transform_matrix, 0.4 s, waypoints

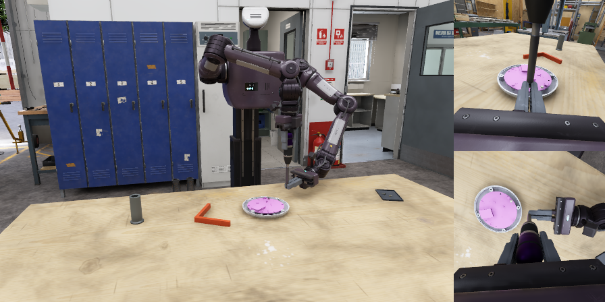R 490 20 997, 1 0 -100, -50 86 0, 34. L 486 28 829, 42 -89 -16, -91 -42 0, 3. Base. Camera 1615 -442 1273, -95 18 -24, 19 98 -2
right matrix: -0.865 -0.502 0.008 0.490 -0.502 0.865 0.003 0.020 -0.008 -0.001 -1.000 0.997; gripper: 0.034
left matrix: 0.065 -0.906 0.418 0.486 -0.143 -0.423 -0.895 0.028 0.987 -0.001 -0.158 0.829; gripper: 0.003
base: 0.000 0.000 0.000

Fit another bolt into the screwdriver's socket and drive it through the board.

right matrix: -0.865 -0.502 0.007 0.489 -0.502 0.865 0.001 0.020 -0.006 -0.003 -1.000 0.998; gripper: 0.000
left matrix: 0.066 -0.906 0.419 0.486 -0.143 -0.424 -0.894 0.029 0.988 -0.001 -0.157 0.829; gripper: 0.018
